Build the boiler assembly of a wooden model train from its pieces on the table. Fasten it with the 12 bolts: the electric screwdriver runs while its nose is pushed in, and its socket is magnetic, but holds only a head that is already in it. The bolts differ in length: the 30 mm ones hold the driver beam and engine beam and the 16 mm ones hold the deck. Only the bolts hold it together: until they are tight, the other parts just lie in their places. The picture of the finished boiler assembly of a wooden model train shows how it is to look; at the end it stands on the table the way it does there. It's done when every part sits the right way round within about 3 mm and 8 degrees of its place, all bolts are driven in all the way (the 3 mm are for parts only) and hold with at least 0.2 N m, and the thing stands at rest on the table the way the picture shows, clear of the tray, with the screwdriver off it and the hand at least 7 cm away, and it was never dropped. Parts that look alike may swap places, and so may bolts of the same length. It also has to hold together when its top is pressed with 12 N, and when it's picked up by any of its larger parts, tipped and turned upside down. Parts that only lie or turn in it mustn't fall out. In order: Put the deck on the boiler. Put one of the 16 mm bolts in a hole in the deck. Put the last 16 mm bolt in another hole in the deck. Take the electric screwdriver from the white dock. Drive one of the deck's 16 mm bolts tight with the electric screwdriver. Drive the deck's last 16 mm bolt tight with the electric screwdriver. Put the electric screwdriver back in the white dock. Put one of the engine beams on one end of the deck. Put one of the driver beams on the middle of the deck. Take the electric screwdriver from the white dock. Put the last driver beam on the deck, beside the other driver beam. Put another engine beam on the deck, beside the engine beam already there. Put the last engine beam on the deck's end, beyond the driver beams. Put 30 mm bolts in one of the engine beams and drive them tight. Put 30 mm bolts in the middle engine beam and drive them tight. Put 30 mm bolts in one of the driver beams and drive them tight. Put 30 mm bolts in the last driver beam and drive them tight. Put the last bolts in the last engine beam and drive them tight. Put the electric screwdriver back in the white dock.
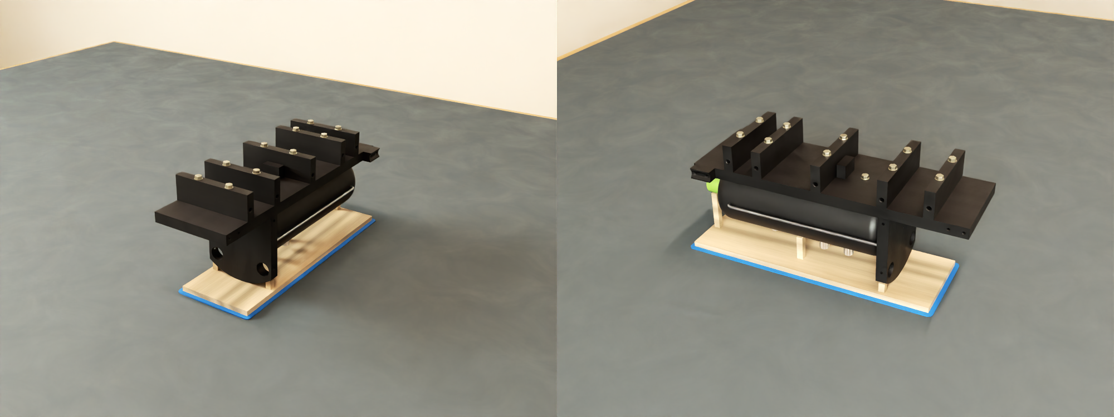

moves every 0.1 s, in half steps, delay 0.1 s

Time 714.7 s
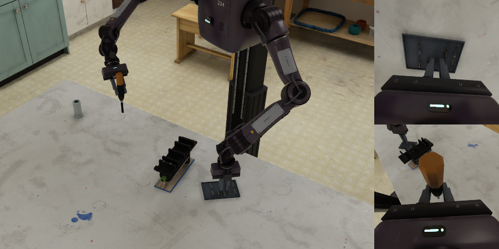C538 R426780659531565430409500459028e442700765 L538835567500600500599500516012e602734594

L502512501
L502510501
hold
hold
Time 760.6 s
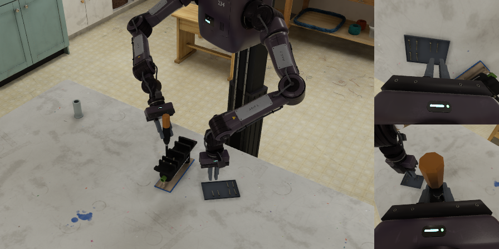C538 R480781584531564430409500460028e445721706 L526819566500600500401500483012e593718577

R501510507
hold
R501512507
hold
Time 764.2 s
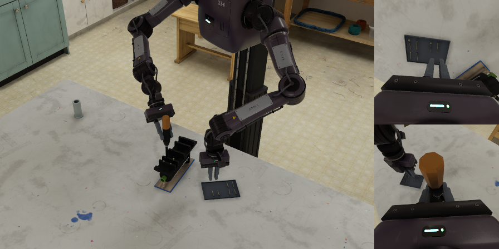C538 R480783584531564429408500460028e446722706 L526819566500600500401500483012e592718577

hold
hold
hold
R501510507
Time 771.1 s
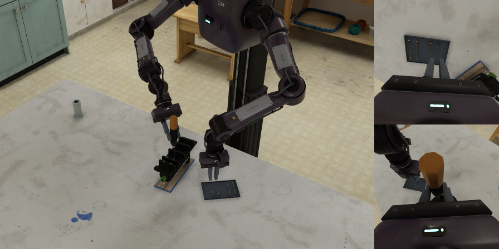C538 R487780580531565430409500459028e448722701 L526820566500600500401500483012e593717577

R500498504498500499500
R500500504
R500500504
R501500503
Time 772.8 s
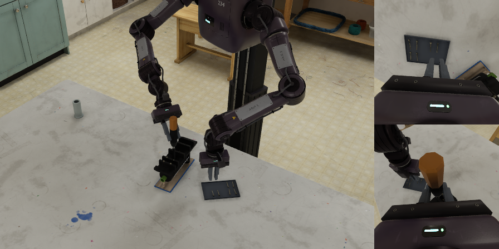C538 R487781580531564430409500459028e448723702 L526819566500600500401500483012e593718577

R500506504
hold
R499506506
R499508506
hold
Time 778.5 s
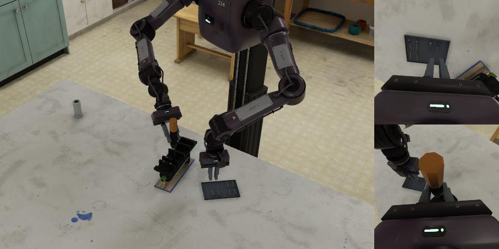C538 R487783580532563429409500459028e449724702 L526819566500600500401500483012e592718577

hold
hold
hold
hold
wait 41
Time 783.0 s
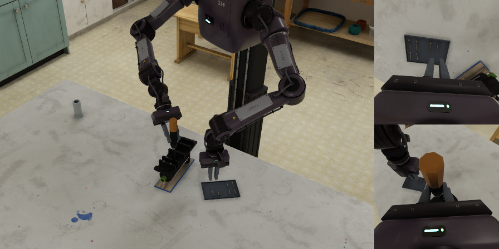C538 R487783580532563429409500459028e449724702 L526819566500600500401500483012e592718577

hold
hold
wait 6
R499510506
R500504504 L501508503
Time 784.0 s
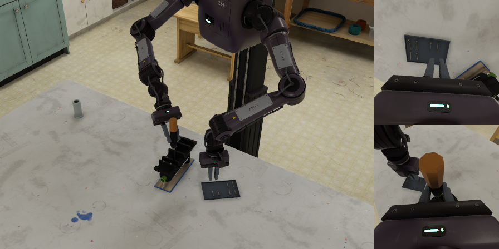C538 R487783580532563429409500459028e449724702 L526819566500600500401500483012e592718577

R501494503 L499522502
R499484502 L499534502
R498474504 L502542501
R486468522e482482512 L502536505
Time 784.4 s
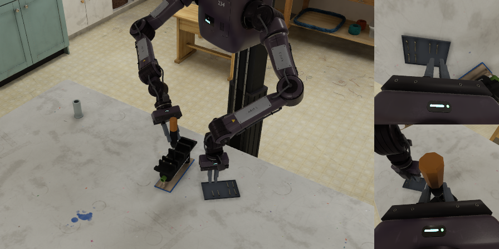C538 R487782580531564430409500459028e448723702 L526826565500600500401500483012e590721578

R468478547 L502524505
R450490568 L502510505
R441494579 L500502504
R438500582
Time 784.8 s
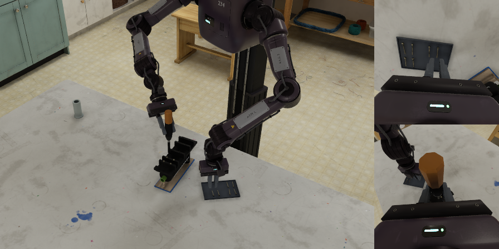C538 R479778591531564430409500459028e442720716 L526830566500600500401500483012e589722579

R439502578e479480572
R439502578
R439500580
R438502582
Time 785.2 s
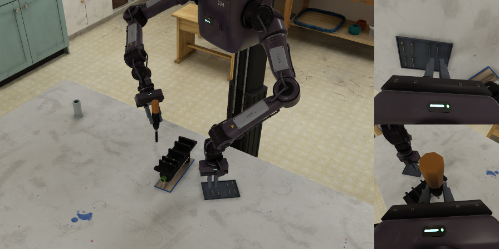C538 R465778608531564430409500459028e439715733 L526831566500600500401500483012e589722579

R438502582
R438502582
R440502581e499468556
R439502580
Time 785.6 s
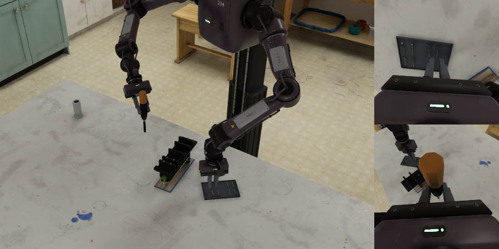C538 R451779626531564430409500459028e439709748 L526830566500600500401500483012e589722579

R437500579
R438502582
R440500581
R442500577
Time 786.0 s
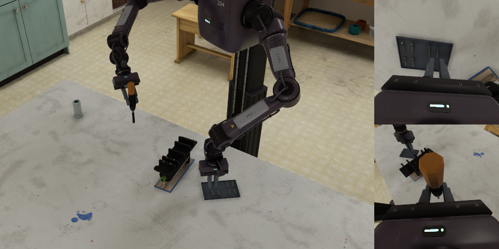C538 R437780644531564430409500459028e441703759 L526830566500600500401500483012e589722579

R446500572
R460500557
R475498537
R487498519
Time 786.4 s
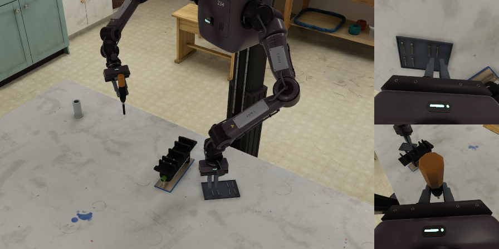C538 R427780658531564430409500459028e442700765 L526830566500600500401500483012e589722579

hold
hold
hold
hold
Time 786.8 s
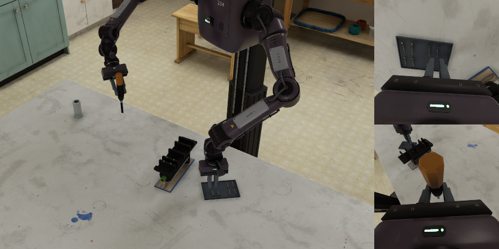C538 R425780659531564430409500459028e442699765 L526830566500600500401500483012e589722579

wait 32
L503500497
L505506483
L507510470
L507512468
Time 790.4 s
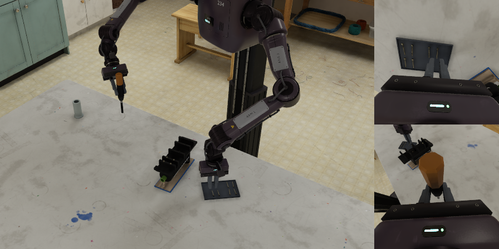C538 R425780659531564430409500459028e442699765 L527831563500600500401500483012e588722579

L508514473
L505514485
L502512495
L501510498
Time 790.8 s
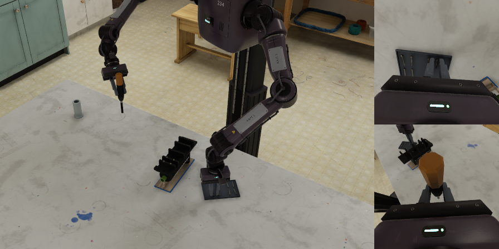C538 R425780659531564430409500459028e442699765 L527835559500600500401500483012e586723579

L502510501
hold
hold
L502498501499500502495
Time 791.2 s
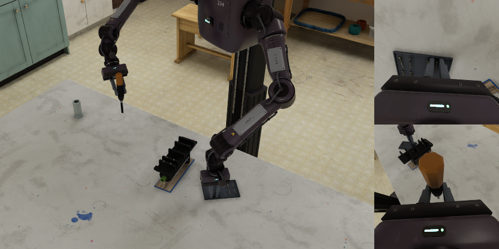C538 R425780659531564430409500459028e442699765 L527837558500600500401500483012e586724580

hold
hold
hold
L502500501500500500497
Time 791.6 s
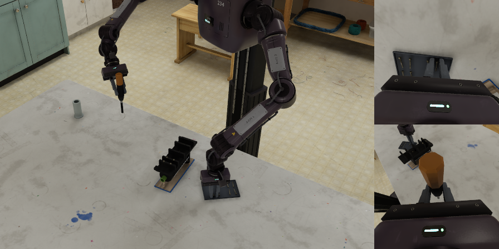C538 R425780659531564430409500459028e442699765 L527837558500600500401500483006e586724580

hold
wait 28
L502498501
L502486501
L499466502500502500500
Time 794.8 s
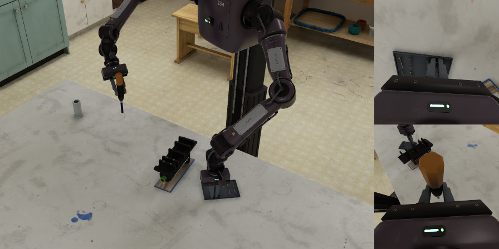C538 R425780659531564430409500459028e442699765 L527836558500600500401500483006e587724579

L489450510501514512500
L474442524502532525500
R503496503 L466438533500544535500
L459436539499550541500
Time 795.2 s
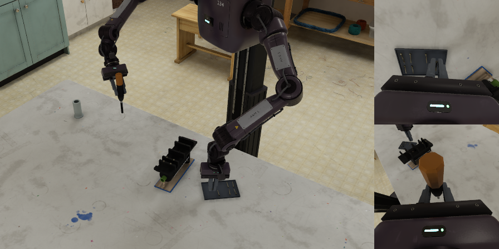C538 R425780659531564430409500459028e442699765 L523825562488599502401488500006e596716577

L456440540495554546500
L453444543490554548500
L452450544484554552500
L449452545478556556500
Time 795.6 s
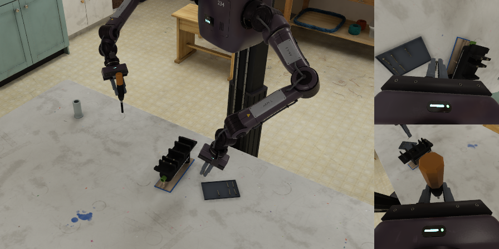C538 R425780659531564430409500459028e442699765 L513812571456590508419457539006e607708577

L449454545471554555500
L449456545466548557500
L452458544463544558500
L454456545459540558500
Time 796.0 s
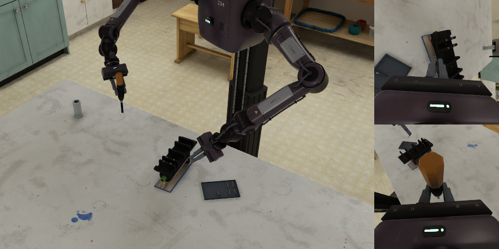C538 R425780659531564430409500459028e442699765 L502803581427567513463445575006e611707579

L456462544457534558500
L458472545457528558500
L462482542456522555500
L464488541456516550500
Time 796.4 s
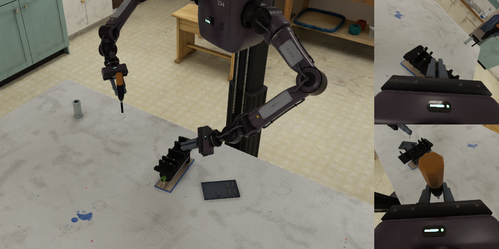C538 R425780659531564430409500459028e442699765 L492795590408535517504467594006e609717583

L469500536460512546500
L474514530464508541500
L482524521477504527500
L493530510491500511500
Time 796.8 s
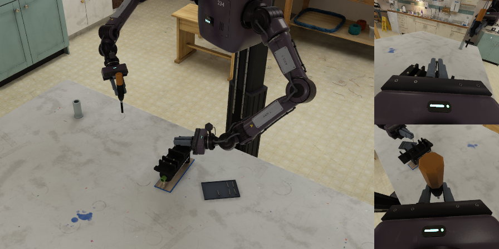C538 R425780659531564430409500459028e442699765 L485797597402509518518499598006e602730590

L501522503
L504510502
hold
hold
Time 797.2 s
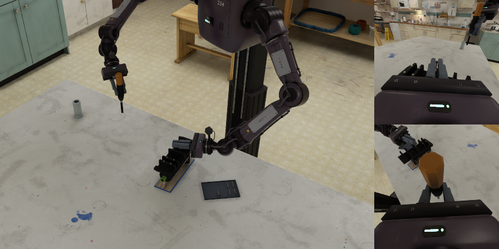C538 R425780659531564430409500459028e442699765 L485801598402507518518501598006e600733592

hold
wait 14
L502500501
L502502501
L502502501
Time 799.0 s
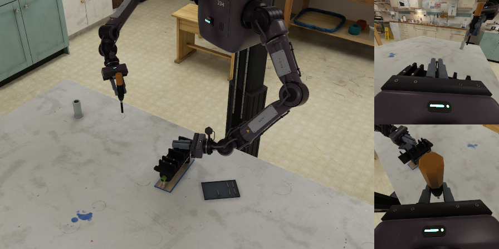C538 R425780659531564430409500459028e442699765 L485801598402507518518501598006e600733592

L502502501
L502504501
hold
L502502501
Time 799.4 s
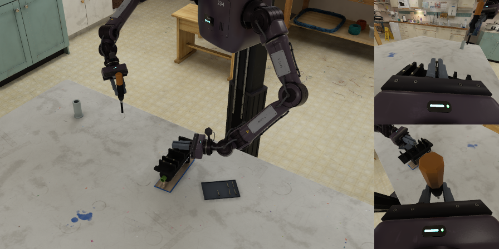C538 R425780659531564430409500459028e442699765 L484802598402507518518501598006e599733592

L502504501
hold
L504506500
hold
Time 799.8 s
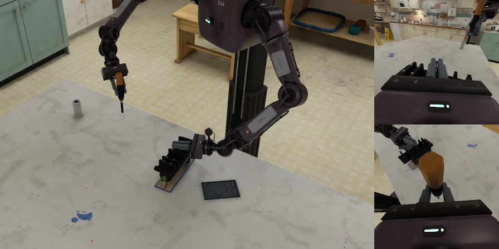C538 R425780659531564430409500459028e442699765 L484802598402506518518501598006e599734592

hold
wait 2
L503506499499500497500
hold
hold
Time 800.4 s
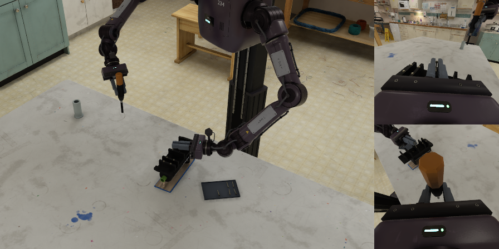C538 R425780659531564430409500459028e442699765 L484802598402506518518502598006e599734592

hold
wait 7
L504504502
L504498502
L504494500
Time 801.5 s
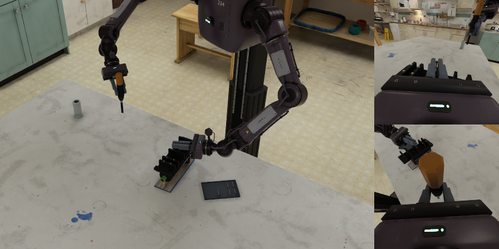C538 R425780659531564430409500459028e442700765 L484802598402507518518502598006e599733592

hold
hold
L504500502
L502502501
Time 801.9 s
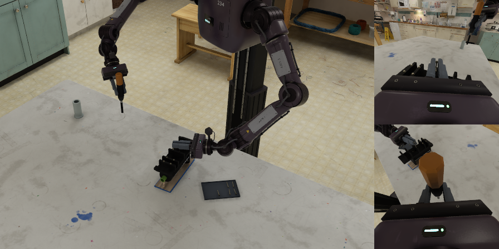C538 R425780659531564430409500459028e442699765 L485801598402507518518502598006e600733592

L502504501
hold
L502502501
L502502501
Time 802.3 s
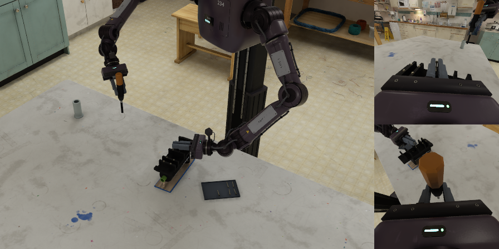C538 R425780659531564430409500459028e442699765 L485802598402507518518502598006e599733592

hold
hold
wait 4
L502500501
L502506501
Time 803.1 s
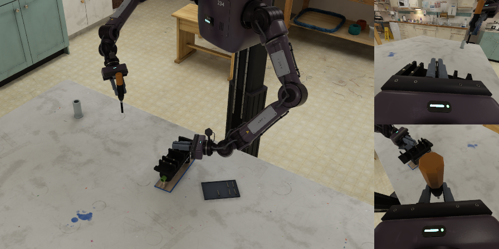C538 R425780659531564430409500459028e442699765 L485803598402507518518502598006e599734592

L502508501
L503510499
L503510499
L502510501
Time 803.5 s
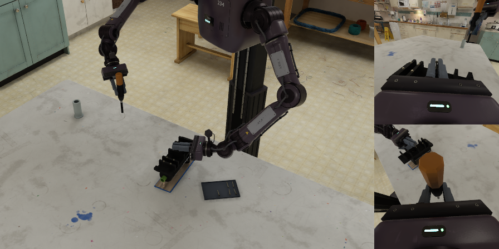C538 R425780659531564430409500459028e442699765 L485805598402507518518502598006e598735593

L502510501500500500506
hold
hold
hold
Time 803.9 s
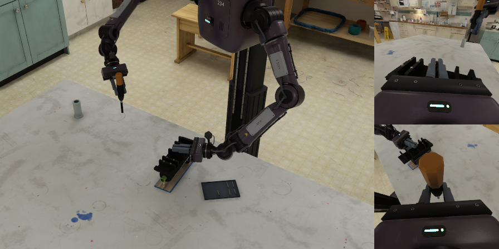C538 R425780659531564430409500459028e442699765 L484806598402507518518501598011e597736594

hold
hold
hold
hold
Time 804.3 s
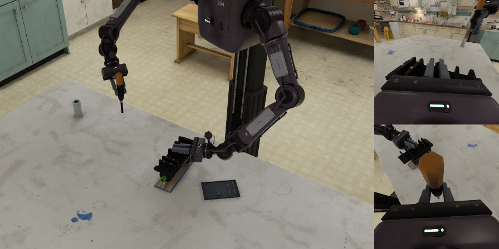C538 R425780659531564430409500459028e442699765 L484806598402507518518502598012e597736594

hold
hold
hold
hold
